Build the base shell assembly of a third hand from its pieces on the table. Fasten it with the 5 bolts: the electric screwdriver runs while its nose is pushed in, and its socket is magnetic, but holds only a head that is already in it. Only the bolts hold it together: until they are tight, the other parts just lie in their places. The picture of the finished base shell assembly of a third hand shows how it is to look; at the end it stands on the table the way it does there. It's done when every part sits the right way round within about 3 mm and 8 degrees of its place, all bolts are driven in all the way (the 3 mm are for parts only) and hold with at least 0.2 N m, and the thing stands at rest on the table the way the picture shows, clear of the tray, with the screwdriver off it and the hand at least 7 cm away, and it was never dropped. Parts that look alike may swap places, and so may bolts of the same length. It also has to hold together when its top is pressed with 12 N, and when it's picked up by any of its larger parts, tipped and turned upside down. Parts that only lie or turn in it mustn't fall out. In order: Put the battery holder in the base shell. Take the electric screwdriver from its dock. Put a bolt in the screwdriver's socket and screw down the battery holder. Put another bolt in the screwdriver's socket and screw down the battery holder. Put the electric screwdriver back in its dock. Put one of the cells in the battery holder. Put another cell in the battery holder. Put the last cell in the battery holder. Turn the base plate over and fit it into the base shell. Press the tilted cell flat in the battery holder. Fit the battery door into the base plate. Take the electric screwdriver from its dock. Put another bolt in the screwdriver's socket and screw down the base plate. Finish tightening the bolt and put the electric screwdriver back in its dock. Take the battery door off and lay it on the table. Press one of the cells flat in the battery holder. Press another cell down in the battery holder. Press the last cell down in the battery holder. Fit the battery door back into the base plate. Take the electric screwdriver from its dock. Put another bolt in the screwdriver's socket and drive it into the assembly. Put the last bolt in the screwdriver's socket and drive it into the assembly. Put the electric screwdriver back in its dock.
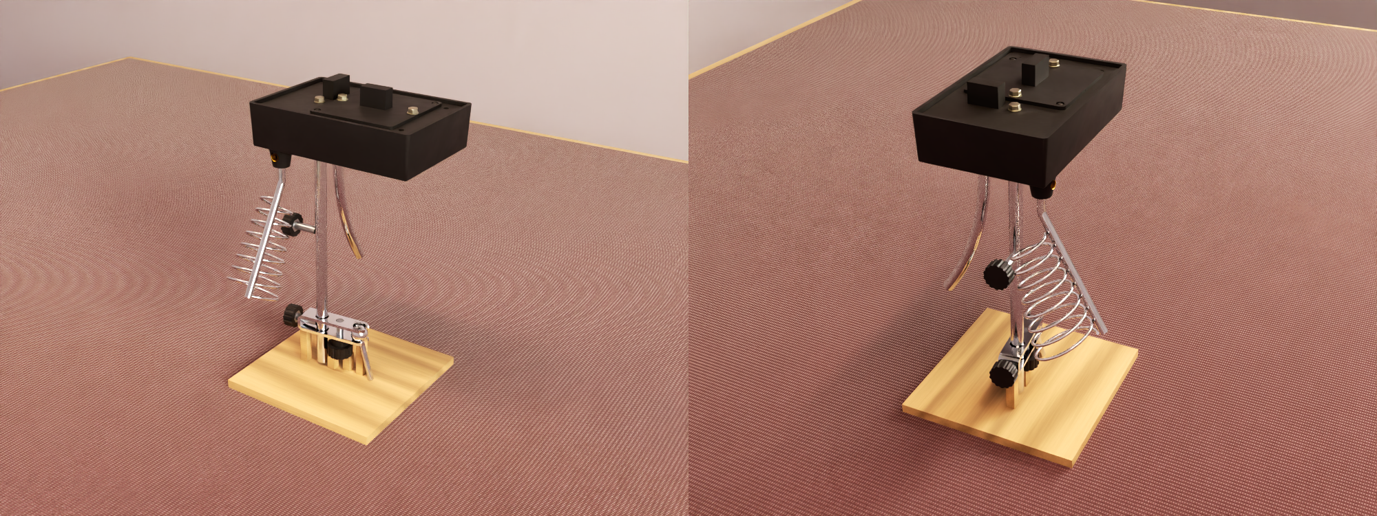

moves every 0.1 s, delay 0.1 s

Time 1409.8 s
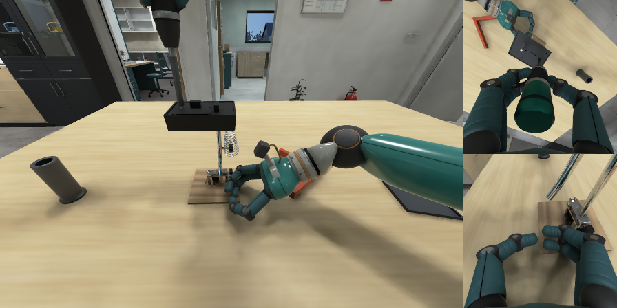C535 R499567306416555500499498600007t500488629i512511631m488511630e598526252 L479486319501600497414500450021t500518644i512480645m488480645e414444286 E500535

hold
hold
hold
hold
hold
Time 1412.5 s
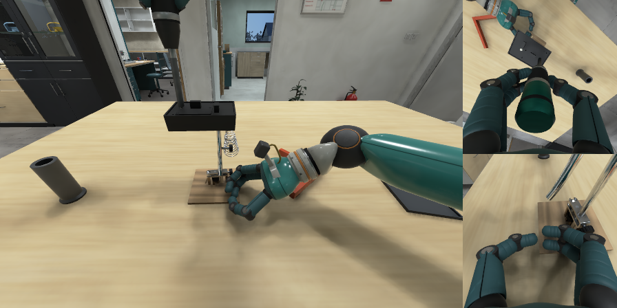C535 R499567306416555500499498600007t500488629i512511631m488511631e598526252 L478487319501600497414500450021t500518644i512480645m488480645e414445286 E500535

R500513500
hold
hold
Rm500519510
Lm500520492
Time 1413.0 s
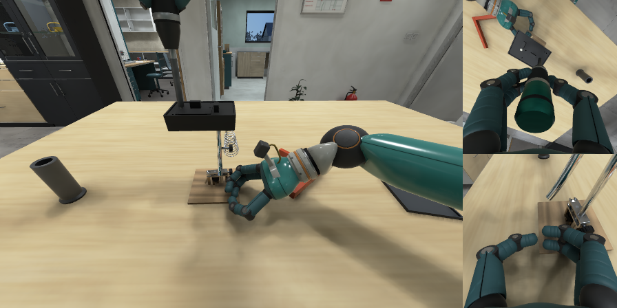C535 R499567306416555500499498600007t500488629i512511631m488511631e598526252 L478487319501600497414500450021t500518644i512480645m488480645e414445286 E500535

L500502501
L500501501
L500501502
L499501502
hold
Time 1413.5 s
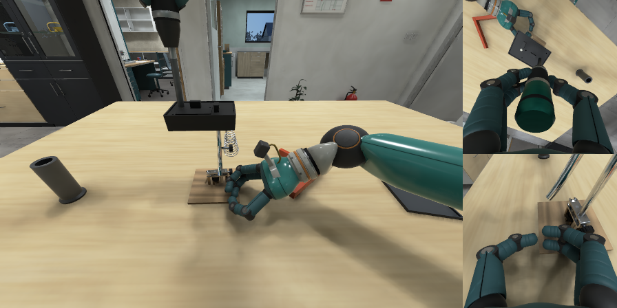C535 R499567306417555500499498600007t500488629i512511631m488511631e598526252 L479486319501600497414499450021t500518644i512480645m488480645e414444286 E500535

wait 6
L500502502
L500503502
L500504502
L500505502
hold
L500505502
hold
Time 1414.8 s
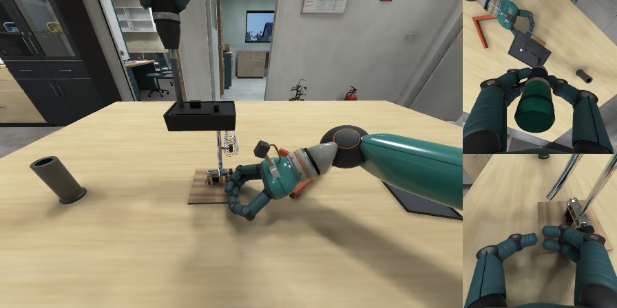C535 R499567306417555500499498600007t500488629i512511631m488511631e598526252 L479487319501600497414500450021t500518644i512480645m488480645e414445286 E500535

hold
L499504502
L499503502
L499502502
L499500502
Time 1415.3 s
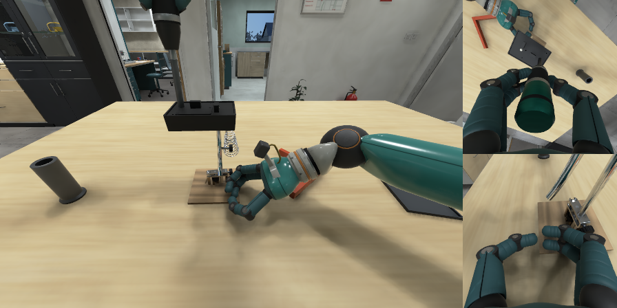C535 R499567306416555500499498600007t500488629i512511631m488511631e598526252 L479487319501600497414499450021t500518644i512480645m488480645e414445286 E500535

hold
L500501502
hold
hold
hold
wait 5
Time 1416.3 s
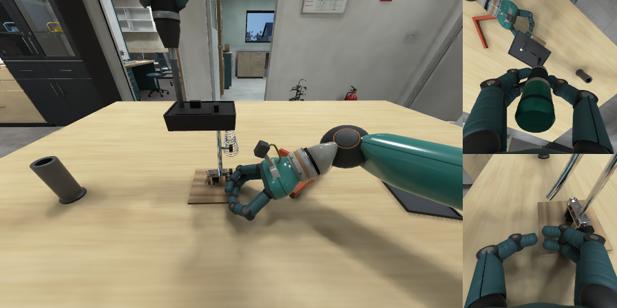C535 R499567306417555500499498600007t500488629i512511631m488511631e598526252 L479486319501600497414499450021t500518644i512480645m488480645e414445286 E500535

Lt500477490
hold
hold
hold
Lt500477489
hold
hold
hold
Rm500519509
hold
hold
hold
hold
hold
hold
Rm500518510
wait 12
Rm500518511
hold
hold
hold
hold
hold
hold
Li500520493
hold
L499503502
L499504502
L499506502
L500506502
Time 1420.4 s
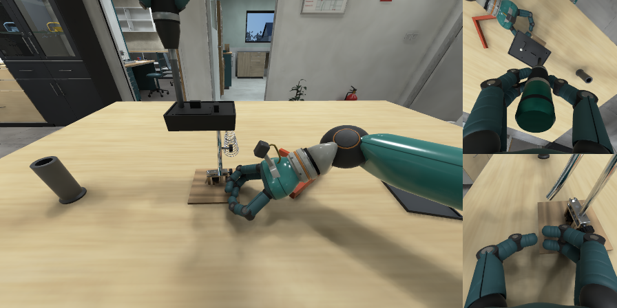C535 R499567306417555500499498600007t500488629i512511631m488511631e598526252 L478487319501600497414499450021t500518644i512480646m488480645e414445286 E500535

hold
L499505502
hold
L499504502
L500502502
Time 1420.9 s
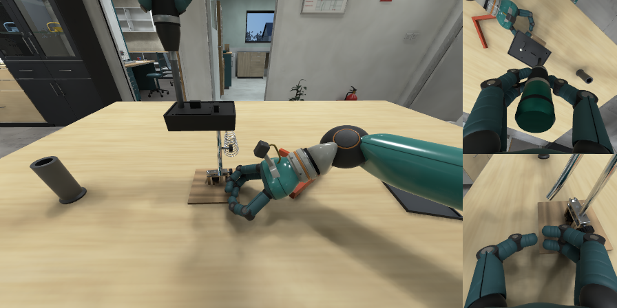C535 R499567306416555500499498600007t500488629i512511631m488511631e598526252 L478487320501600497414500450021t500518644i512480646m488480645e414445286 E500535

L500500502
L500500501
L500500501i500520492m500521492
hold
hold
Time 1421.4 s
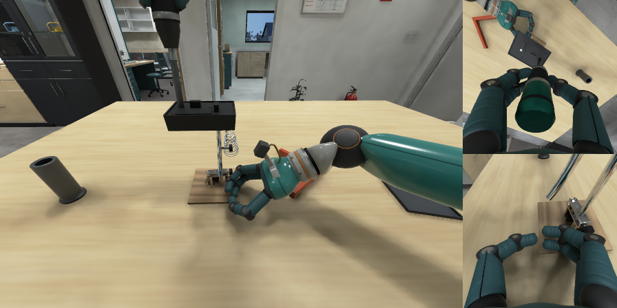C535 R499567306417555500499498600006t500488629i512511631m488511631e598526252 L479486319501600497414499450022t500519644i512480646m488480645e414445286 E500535

hold
hold
hold
hold
Rm500518510
hold
hold
hold
hold
hold
hold
hold
hold
hold
hold
hold
hold
hold
hold
Lt500477490
hold
hold
hold
Lt500476489
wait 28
L499503502
L499504502
L500506502
L500506502
L500506502
Lm500520492
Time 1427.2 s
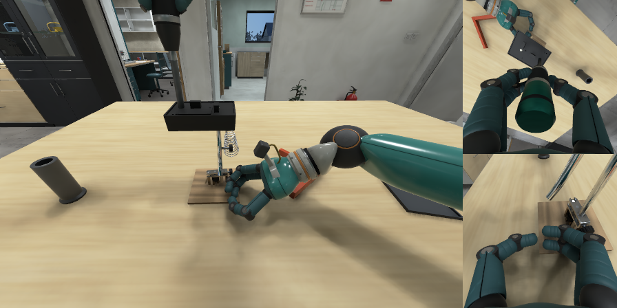C535 R499567306417555500499498600007t500488629i512511631m488511631e598526252 L479487319501600497414499449022t500519644i512480646m488480645e414445286 E500535

hold
L499504502
L499502502
L499500502
L499499502
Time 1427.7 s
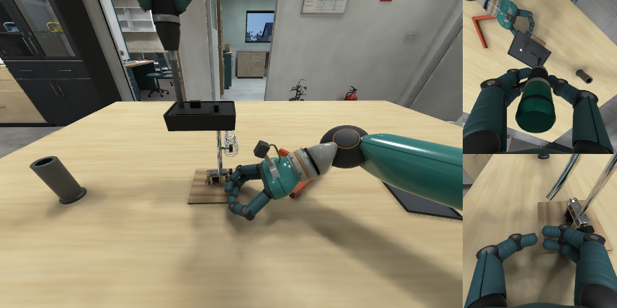C535 R499567306416555500499498600007t500488629i512511631m488511631e598526252 L478487319501600497414499450022t500519644i512480646m488480645e414445286 E500535

L500500502
L500501502
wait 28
Rm500519510
hold
hold
hold
hold
hold
hold
hold
hold
hold
hold
hold
hold
hold
hold
hold
hold
L500500502
hold
L500499502
L500498502
hold
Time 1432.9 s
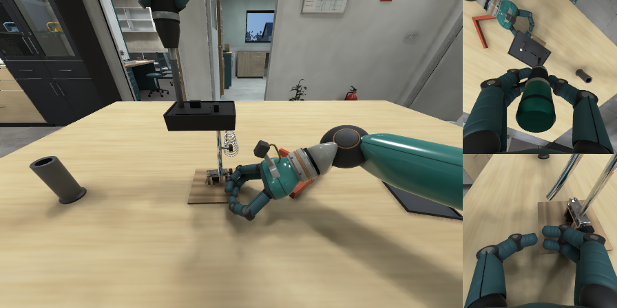C535 R499567306416555500499498600007t500488629i512511631m488511631e598526252 L478486319501600497414499450022t500519644i512480646m488480645e414445286 E500535

hold
hold
hold
hold
hold
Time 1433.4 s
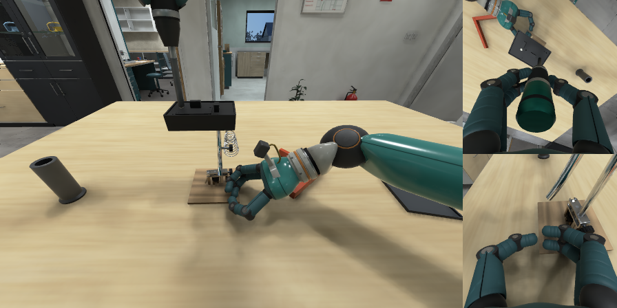C535 R499567306417555500499498600007t500488629i512511631m488511631e598526252 L479486320501600497414499450022t500519644i512480646m488480645e414444286 E500535

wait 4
L499500501
L499499501
hold
L500499502
L500499502
hold
hold
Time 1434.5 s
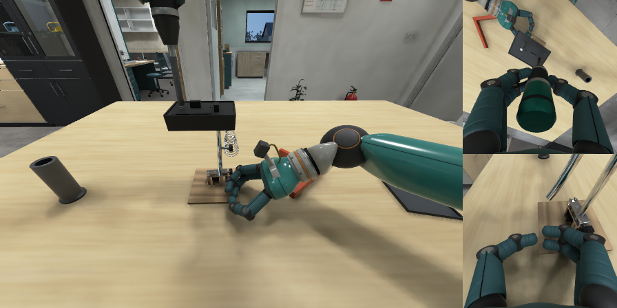C535 R499567306417555500499498600007t500488629i512511631m488511631e598526252 L478485319501600497414499450022t500519644i512480646m488480645e414444286 E500535

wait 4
L500499501
L500496501
L500491501
L500486502e503488498
L501483502e504482496
L500483502e503481495
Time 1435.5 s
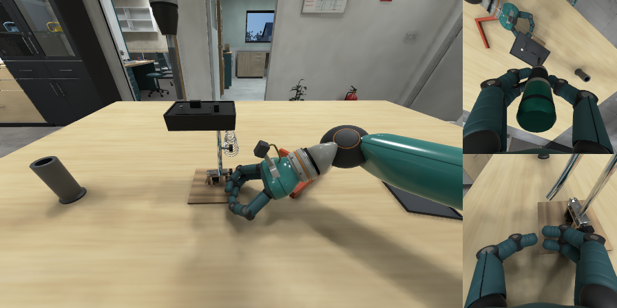C535 R499567306416555500499498600007t500488629i512511631m488511631e598526252 L479482319501600497414499450022t500519644i512480646m488480645e415442286 E500535

L499486502
hold
hold
hold
hold
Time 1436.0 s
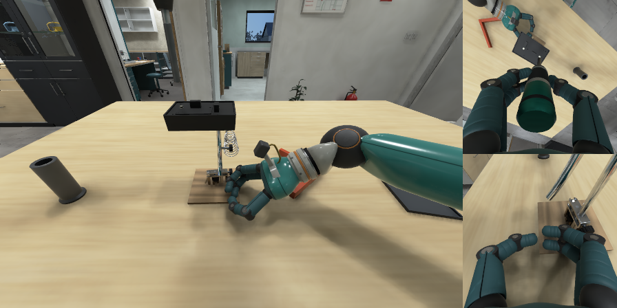C535 R499567306416555500499498600007t500488629i512511631m488511631e598526252 L479476319501600497414499450022t500519644i512480646m488480645e416436284 E500535

hold
hold
hold
hold
hold
hold
hold
hold
hold
hold
hold
hold
hold
hold
Rm500518509
hold
hold
hold
Rm500518510
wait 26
Rm500518511
hold
hold
hold
hold
hold
hold
hold
hold
hold
hold
hold
hold
hold
Rm500518510
hold
hold
hold
hold
hold
hold
hold
hold
hold
hold
hold
hold
hold
hold
hold
hold
hold
hold
hold
hold
Rm500519510
hold
hold
hold
hold
hold
hold
hold
hold
hold
hold
hold
hold
hold
hold
R500508499
R500500499
R507493501 L500499501
R518489501m500512506
R532486501m500497498 L500499500
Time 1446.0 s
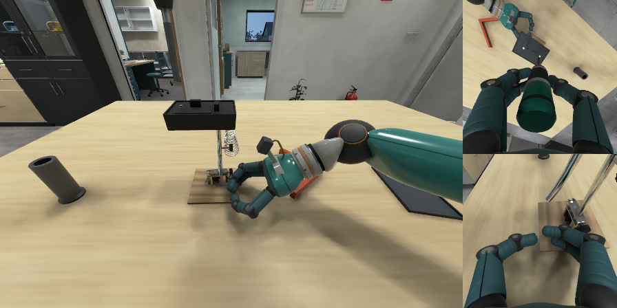C535 R501564306417556500499499600014t500488629i512511631m488527640e600524252 L479476319501600497414499450022t500519644i512480646m488480645e416436284 E500535

R543487500m500486492
R549490504500500497500m500484491 L502495500
R549494507501501491500 L505488501
R548497510502501487500m500494497 L516484502
R547500511502501484500 L530487502e529484502
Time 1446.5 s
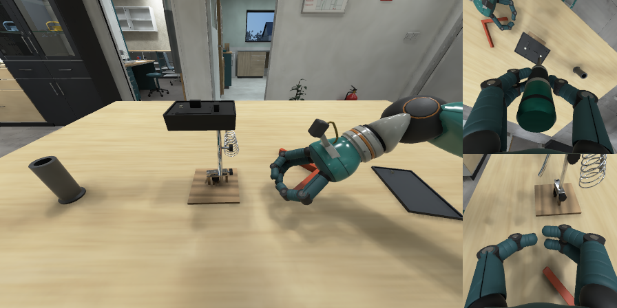C535 R526559308422563501500498600007t500488629i512511631m488513632e613516247 L480472320501600497414499450022t500519644i512480646m488480645e417435284 E500535

R547500512502501483500 L539488502e537481501
R547500512502501483500 L541487503501499500500
R547500512502501483500e513473504 L541487504
R546501512502501482500 L541487505
R547499512503501482500 L540486504501500500500
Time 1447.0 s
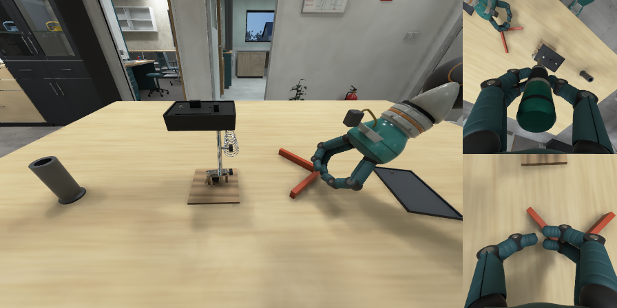C535 R552559315446584506501493600006t500488629i512511631m488511631e622502248 L501465321501600497414499449022t500519644i512480646m488480645e437428285 E500535

R547498511503502483500 L539488503
R547498512503502483500 L533490502
R547499512502501483500 L525492501
R547500512502501482500 L515495501
R546500512503501482500
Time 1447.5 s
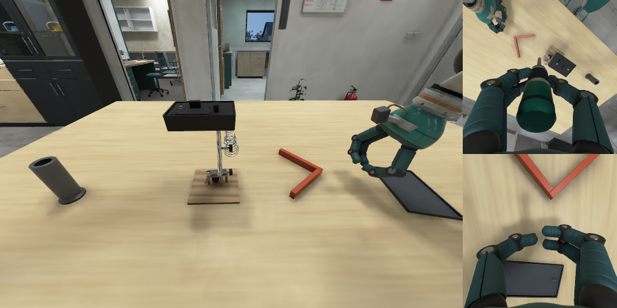C535 R579558322476596512500488599006t500488629i512511631m488511631e626492249 L519459322501600498414499449022t500519644i512480646m488480645e461426281 E500535

R546501511503502483500 L500500500501500500500
R547500511503502483500 L499500500
R546502511503501483500
R543506511502501484500
R530513508502501488500
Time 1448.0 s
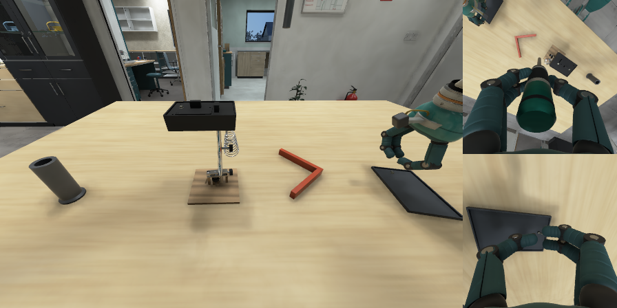C535 R605558328507598517498483599006t500488629i512511631m488511631e628487250 L520459322501600499414500449022t500519644i512480646m488480645e463426281 E500535

R514520504
R504517501500500498500
R501508500 L500499500
hold
hold
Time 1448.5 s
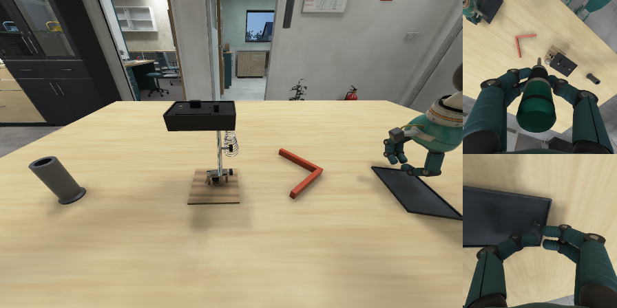C535 R612565330516597518497482598006t500488629i512511631m488511631e626490251 L520459322501600499414500449022t500519644i512480646m488480645e463426281 E500535

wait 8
Lt500475488
hold
hold
hold
hold
hold
hold
R499502499
R499506499501499500500
R499510499
R499509500
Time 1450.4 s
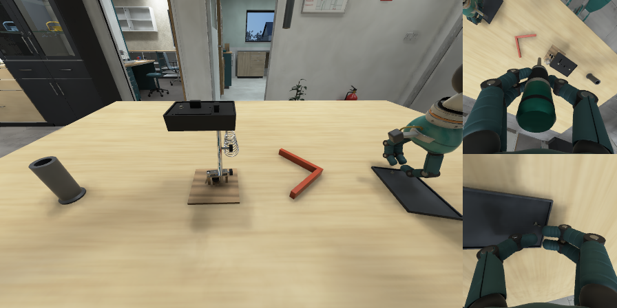C535 R612566330515597519497482598006t500488629i512511631m488511631e626490251 L520459322501600499414500449022t500519644i512480646m488480645e463426281 E500535

R499506501
R500505500e500499501
R500504500
R500502500
hold
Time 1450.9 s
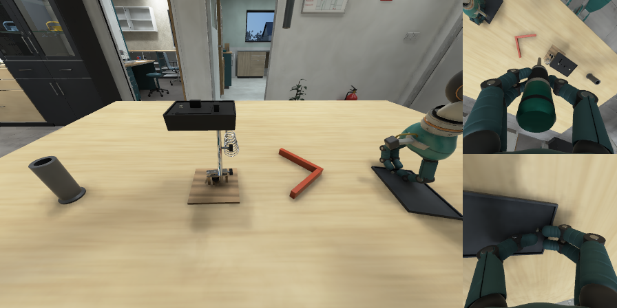C535 R611570330515597519497482598006t500488629i512511631m488511631e626491251 L520459322501600499414500449022t500519644i512480646m488480645e463426281 E500535

R500500500
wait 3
R500500500
hold
R500501500
R500502500
R500502500
R500503500t500503500i500496500m500495499
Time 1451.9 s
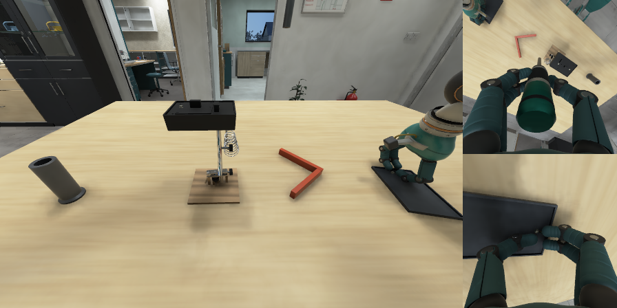C535 R611570330515597519497481598006t500488629i512511630m488511631e625492251 L520459322501600499414500449022t500519644i512480646m488480645e463426281 E500535

Rt500504500i500495500
Rm500495500
Rt500503501i500496500m500496500
R500501500t500503501
Rt500500499i500499500m500499499
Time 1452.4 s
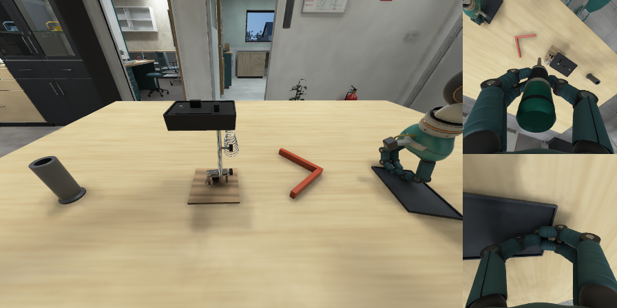C535 R611570330515597519497481598000t500493629i512506630m488505631e625492251 L520459322501600499414500449022t500519644i512480646m488480645e463426281 E500535

R500502499500499500500t500503498i500497499m500496498
hold
R500501499m500497499
Rt500501500m500499500
hold
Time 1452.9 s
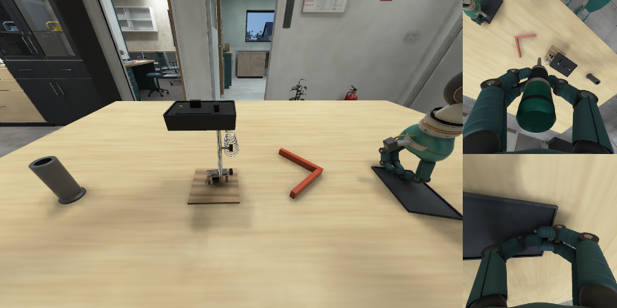C535 R611570330515597519496481598000t500494628i512504629m488503630e625492251 L520459322501600499414500449022t500519644i512480646m488480645e463426281 E500535

hold
hold
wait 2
Re496519494
hold
R501499499t500502499
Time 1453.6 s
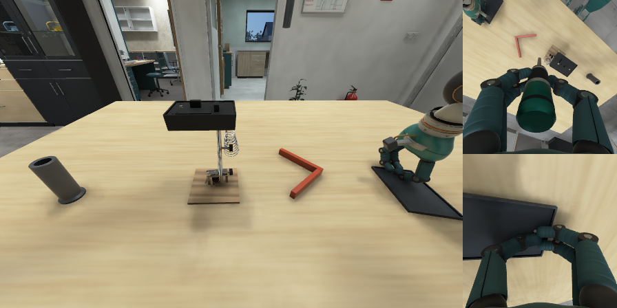C535 R611570330515597519496481598000t500494628i512504629m488503630e625495250 L520459322501600499414500449022t500519644i512480646m488480645e463426281 E500535

R501494500
R501490500m500498499
R501489500
R500492500
hold
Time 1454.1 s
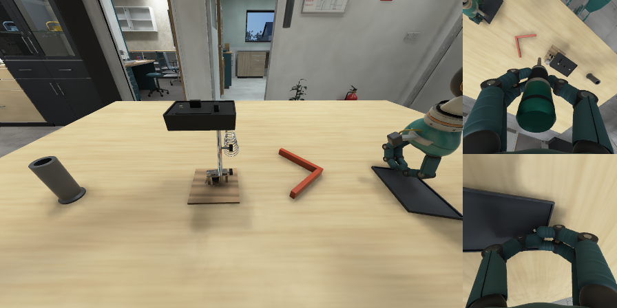C535 R611567330515597519496481598000t500494628i512504630m488503630e625495249 L520459322501600499414500449022t500519644i512480646m488480645e463426281 E500535

hold
hold
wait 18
R494496499499502504500
R485490498497504510500
R475484498496506516500
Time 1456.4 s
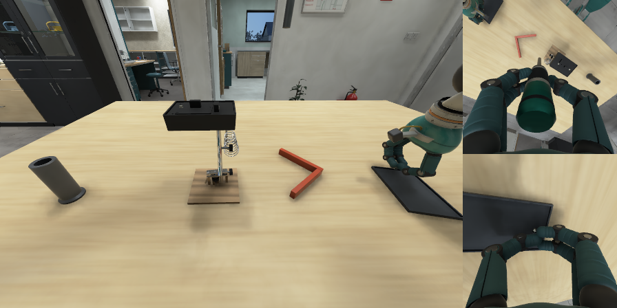C535 R609565330511598518499482598000t500494628i512504630m488503630e625494249 L520459322501600499414500449022t500519644i512480646m488480645e463426281 E500535

R467480498495508521500
R462478497494510525500
R462477496493510526500
R463476496493510526500
R463475495493510526500 Lm500520493
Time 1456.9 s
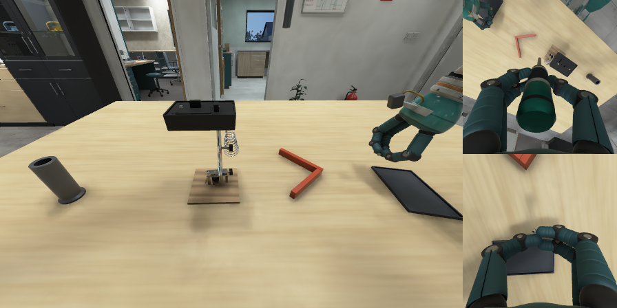C535 R589553328472595509520497598000t500494628i512504630m488503630e625495250 L520459322501600499414500449022t500519644i512480646m488480645e463426281 E500535

R462475495492509526500
R461475495491508526500i500499500
R460476496489507525500e492510504 Lm500520492
R460477497488506525500
R459477497487505524500
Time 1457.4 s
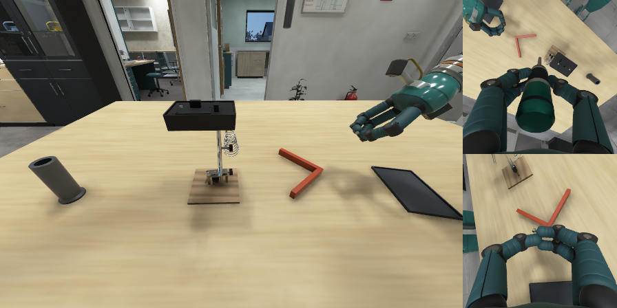C535 R569541326435576503530523593000t500494628i512503630m488503630e622500251 L520459322501600499414500449022t500519644i512480646m488480646e463426281 E500535

R460478496485503524500
R460477496485502524500
R460478496484502524500
R460479496484502523500
R459478496484502523500
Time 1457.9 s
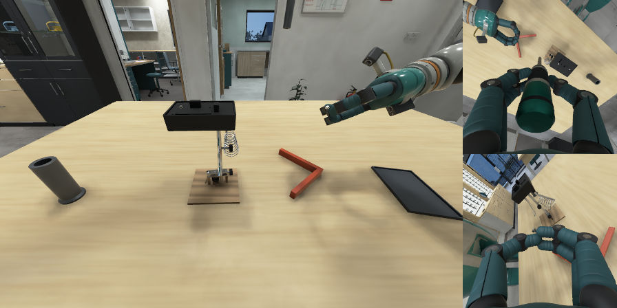C535 R544526323406534491515562577000t500494628i512503630m488503630e613509255 L520459322501600499414500449022t500519644i512480646m488480646e463426281 E500535

R459479496486502521500
R460483496488502518500
R465488496492501513500
R472492497496500506500
R482496499e496501502
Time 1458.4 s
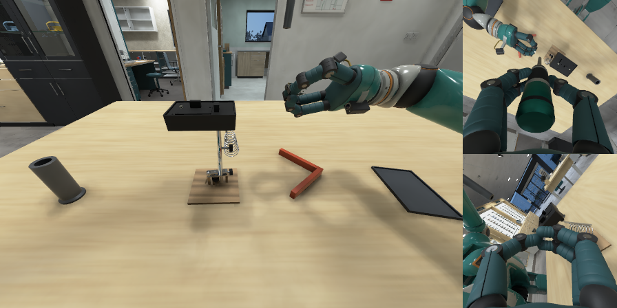C535 R523516321401501490494578562000t500494628i512503630m488503630e601520255 L520459322501600499414500449022t500519644i512480646m488480646e463426281 E500535

R492498499
hold
R501500500
hold
hold
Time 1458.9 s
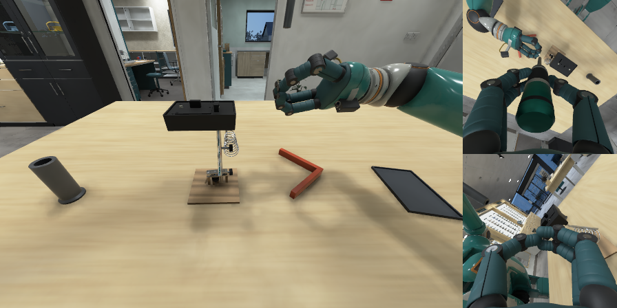C535 R520515321401500490494579561000t500494628i512503630m488503630e600521256 L520459322501600499414500449022t500519644i512480646m488480646e463426281 E500535

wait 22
L500502500500497500500
L499509500500490500500e493500502
L499517500500482500500
L499523499501475500500
L498524500501474500500
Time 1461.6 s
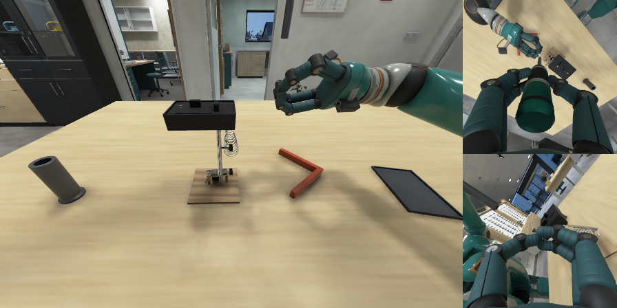C535 R520515321401501490494579561000t500494628i512503630m488503630e600521256 L520464323501600499423500437022t500519644i512480646m488480646e461427282 E500535

L498520500501478500500
L499513500501484500500
L500506500500492500500
hold
hold
